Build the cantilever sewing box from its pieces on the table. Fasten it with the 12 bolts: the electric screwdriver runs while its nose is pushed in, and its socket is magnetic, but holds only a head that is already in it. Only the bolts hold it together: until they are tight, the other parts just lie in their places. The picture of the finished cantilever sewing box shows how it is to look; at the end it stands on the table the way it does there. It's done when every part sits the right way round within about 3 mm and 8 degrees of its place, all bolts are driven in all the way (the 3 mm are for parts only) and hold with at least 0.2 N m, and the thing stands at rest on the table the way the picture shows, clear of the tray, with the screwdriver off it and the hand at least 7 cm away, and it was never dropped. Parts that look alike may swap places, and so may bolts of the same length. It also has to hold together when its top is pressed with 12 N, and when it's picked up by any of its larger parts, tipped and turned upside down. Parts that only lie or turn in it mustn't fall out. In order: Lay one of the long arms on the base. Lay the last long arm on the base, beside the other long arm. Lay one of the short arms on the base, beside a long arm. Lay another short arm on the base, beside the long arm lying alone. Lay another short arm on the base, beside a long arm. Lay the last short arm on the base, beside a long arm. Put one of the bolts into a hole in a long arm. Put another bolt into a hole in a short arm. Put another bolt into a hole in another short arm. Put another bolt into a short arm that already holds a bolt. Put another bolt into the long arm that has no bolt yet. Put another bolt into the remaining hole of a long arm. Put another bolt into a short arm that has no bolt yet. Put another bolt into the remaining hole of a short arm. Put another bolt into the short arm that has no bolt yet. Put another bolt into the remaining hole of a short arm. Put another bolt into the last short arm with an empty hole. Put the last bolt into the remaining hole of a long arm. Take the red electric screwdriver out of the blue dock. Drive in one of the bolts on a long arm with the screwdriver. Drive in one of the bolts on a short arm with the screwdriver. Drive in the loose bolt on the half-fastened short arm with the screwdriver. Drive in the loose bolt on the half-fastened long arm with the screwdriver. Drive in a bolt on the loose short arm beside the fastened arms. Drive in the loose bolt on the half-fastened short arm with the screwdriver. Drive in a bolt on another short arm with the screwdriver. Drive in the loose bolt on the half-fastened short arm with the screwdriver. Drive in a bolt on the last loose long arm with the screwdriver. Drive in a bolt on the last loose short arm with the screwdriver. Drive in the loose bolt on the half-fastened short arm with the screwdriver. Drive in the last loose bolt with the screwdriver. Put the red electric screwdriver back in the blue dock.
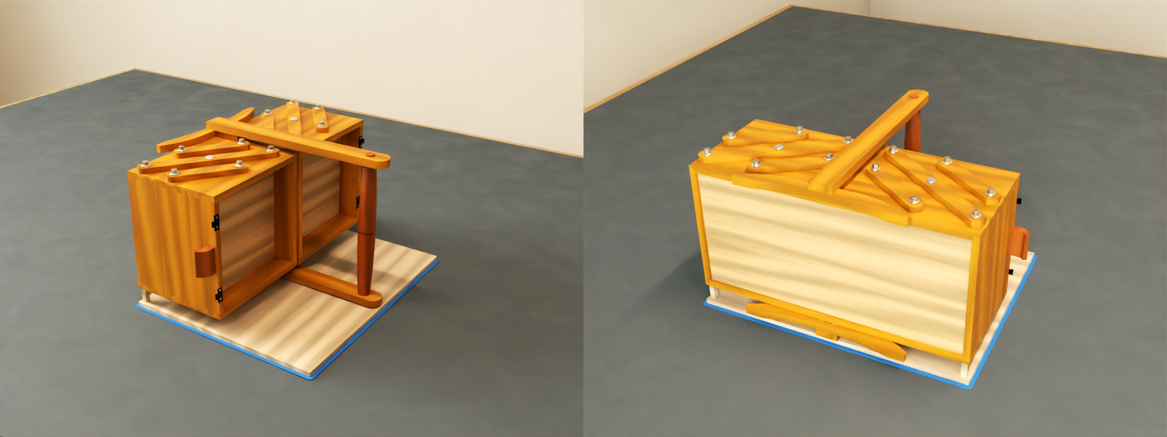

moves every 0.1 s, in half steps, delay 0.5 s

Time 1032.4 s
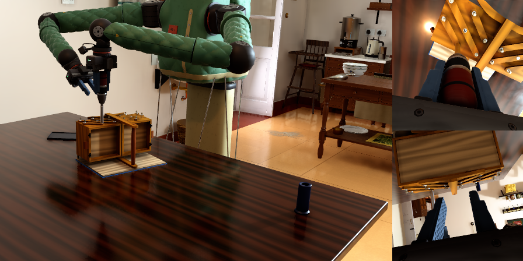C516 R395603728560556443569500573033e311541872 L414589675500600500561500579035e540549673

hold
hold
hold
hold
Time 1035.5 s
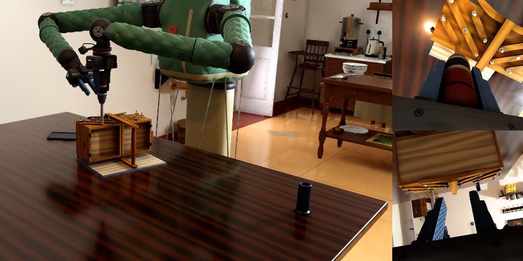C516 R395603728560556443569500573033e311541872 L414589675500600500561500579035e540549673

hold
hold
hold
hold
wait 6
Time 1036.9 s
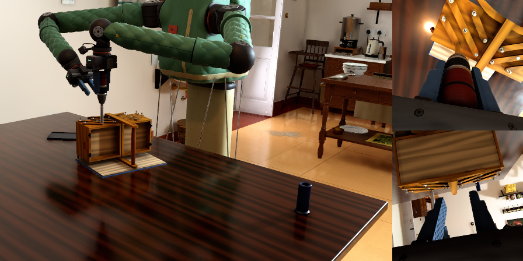C516 R395603728560556443569500573033e311541872 L414589675500600500561500579035e540549673

hold
hold
hold
hold
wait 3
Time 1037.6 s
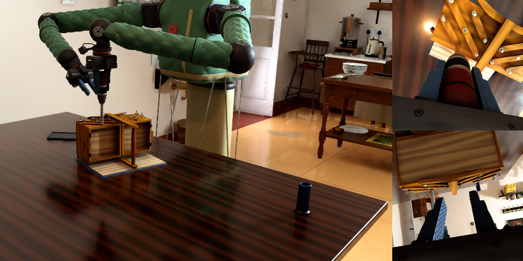C516 R395603728560556443569500573033e311541872 L414589675500600500561500579035e540549673

hold
hold
hold
hold
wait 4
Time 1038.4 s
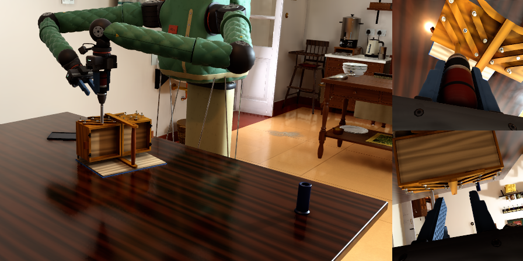C516 R395603728560556443569500573033e311541872 L414589675500600500561500579035e540549673

hold
hold
hold
hold
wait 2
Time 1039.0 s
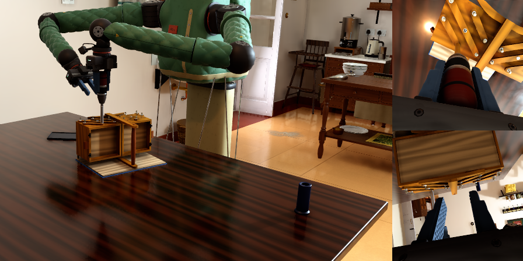C516 R395603728560556443569500573033e311541872 L414589675500600500561500579035e540549673

hold
hold
hold
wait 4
L502498502
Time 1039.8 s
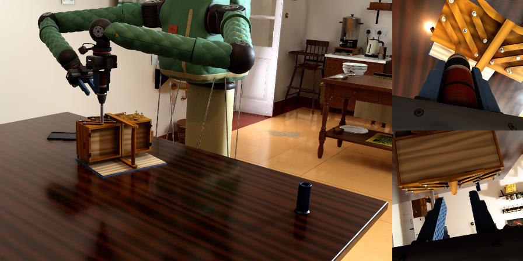C516 R395603728560556443569500573033e311541872 L414589675500600500561500579035e540549673

L502484500e490492497
L492472501
L474464499
L456466499
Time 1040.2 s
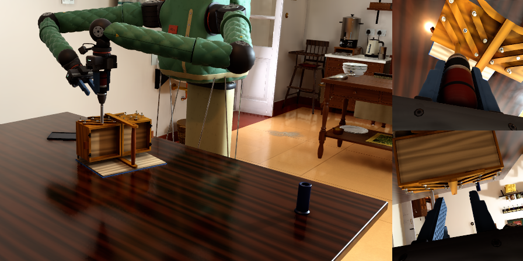C516 R395603728560556443569500573033e311541872 L414589675500600500561500579035e540549673

L448476500
L452488500
L464494498
L480498498
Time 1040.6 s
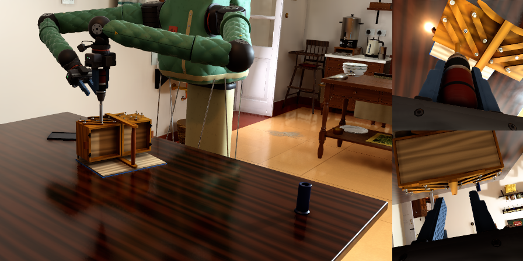C516 R395603728560556443569500573033e311542872 L412586675500600501561500579035e539548672

L492496501
hold
hold
hold
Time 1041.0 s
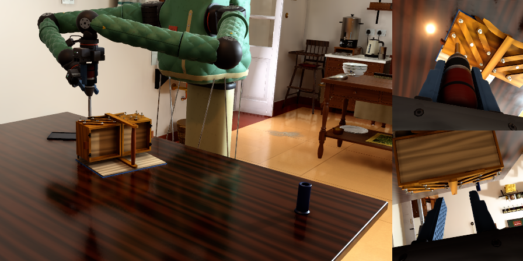C516 R394603728560556443569500573033e311542872 L402582674500600501561500579035e528546673

hold
hold
hold
hold
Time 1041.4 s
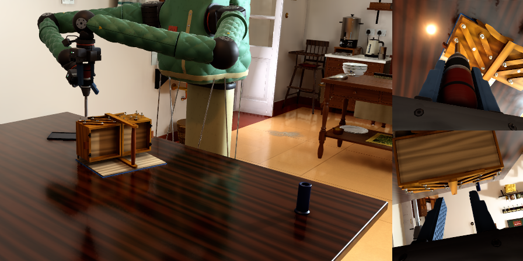C516 R395603728560556443569500573033e311542872 L400582674500600500561500579035e525546673

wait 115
L500500502
L494508503
L494510503
L498506502
L502502502
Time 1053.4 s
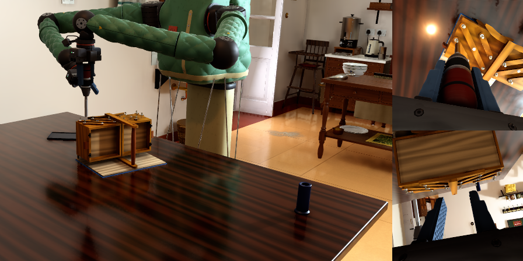C516 R395603728560556443569500573033e311542872 L400583674500600500561500579035e525546673

L504502502
L504502502
hold
L502498500
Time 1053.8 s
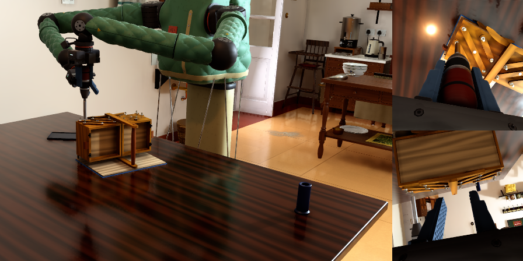C516 R394603728560556443569500573033e311542872 L398585675500600500561500579035e524547673

hold
L502496500
L502496500
hold
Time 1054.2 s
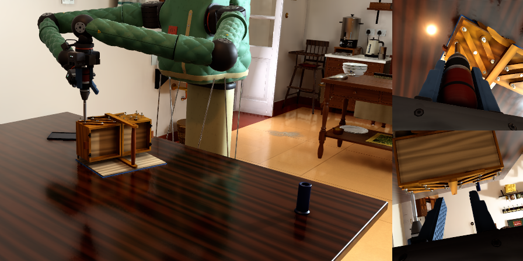C516 R395603728560556443569500573033e311542872 L398586675500600500561500579035e524548673

hold
L504498500
L504500500
hold
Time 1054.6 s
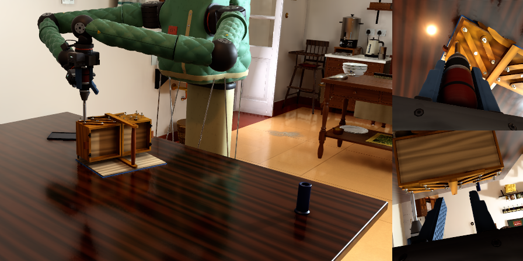C516 R394603728560556443569500573033e311542872 L398587674500600500561500579035e524548673

L502502502
hold
hold
hold
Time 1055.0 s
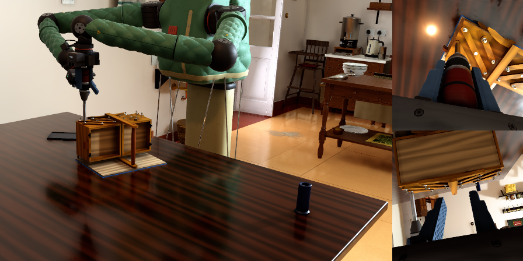C516 R395603728560556443569500573033e311542872 L398587674499600500561500579035e524548673

hold
hold
hold
hold
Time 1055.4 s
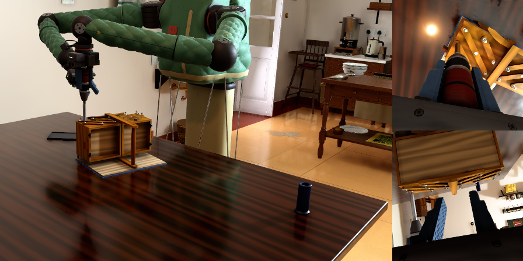C516 R395603728560556443569500573033e311542872 L398587674500600500561500579035e524548673

hold
hold
hold
hold
L504502500
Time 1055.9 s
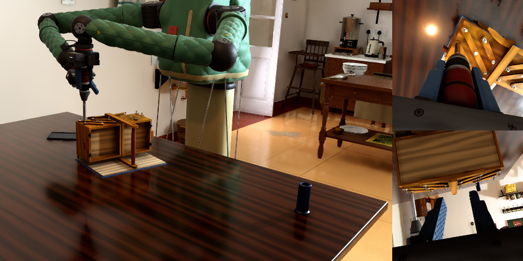C516 R395603728560556443569500573033e311542872 L398587674500600500561500579035e524548673

L504504502
hold
hold
hold
L502502502
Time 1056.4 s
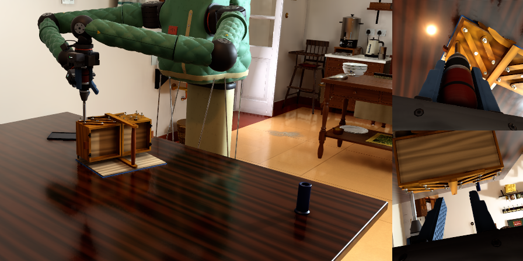C516 R395603728560556443569500573033e311542872 L398587674500600500561500579035e524548673

hold
hold
L502502500
hold
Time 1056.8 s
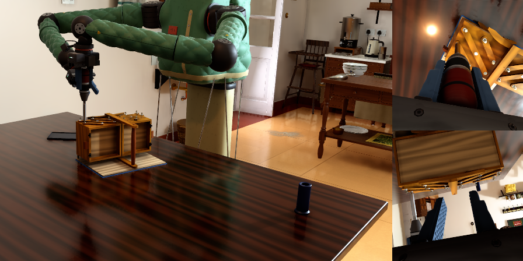C516 R395603728560556443569500573033e311542872 L398587674499600500561500579035e524548674

L502502500
L504502500e490500503
hold
L504502502
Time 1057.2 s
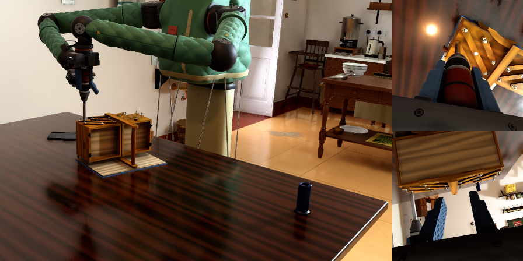C516 R395603728560556443569500573033e311542872 L398587674500600500561500579035e524548674

hold
L504502502
L502504502
hold
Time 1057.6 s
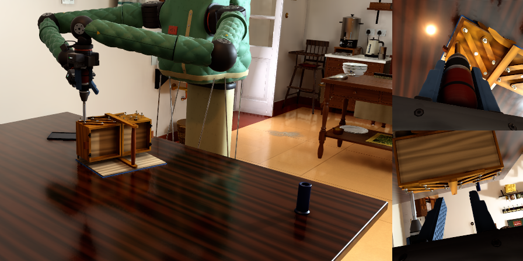C516 R395603728560556443569500573033e311542872 L398587674500600501561500579035e523548674

hold
hold
L504504500
hold
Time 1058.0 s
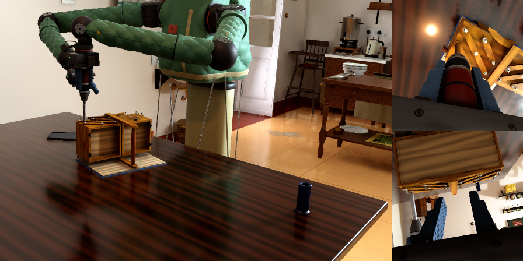C516 R395603728560556443569500573033e311541872 L398587674500600500561500579035e524548674

hold
hold
hold
L504504502
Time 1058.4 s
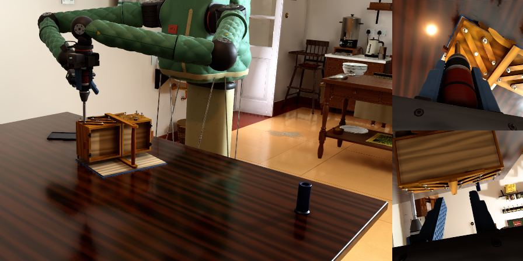C516 R395603728560556443569500573033e311541872 L398588674500600500561500579035e524548674

hold
hold
hold
hold
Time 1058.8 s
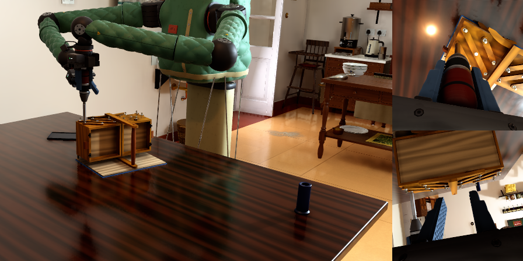C516 R395603728560556443569500573033e311541872 L398588674500600500561500579035e524548674

L504504502
hold
hold
hold
